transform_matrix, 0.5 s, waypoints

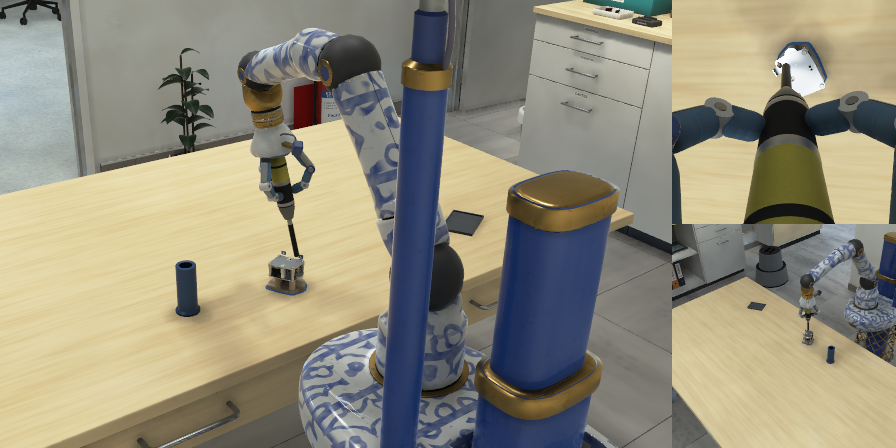R 527 -61 202, -15 -14 -98, 52 83 -20, 29, tips 0 -22 132, 23 10 132, -16 12 131. Base. Camera -744 821 884, 70 -56 -43, -61 -79 3
matrix: -0.841 0.520 -0.149 0.527 0.539 0.831 -0.139 -0.061 0.051 -0.197 -0.979 0.202; gripper: 0.029; thumb: 0.000 -0.022 0.132; index: 0.023 0.010 0.132; middle: -0.016 0.012 0.131
base: 0.000 0.000 0.000

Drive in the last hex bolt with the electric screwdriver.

matrix: -0.824 0.452 -0.342 0.556 0.557 0.756 -0.343 -0.040 0.104 -0.473 -0.875 0.187; gripper: 0.014; thumb: 0.000 -0.007 0.121; index: 0.002 -0.001 0.118; middle: 0.002 0.000 0.116
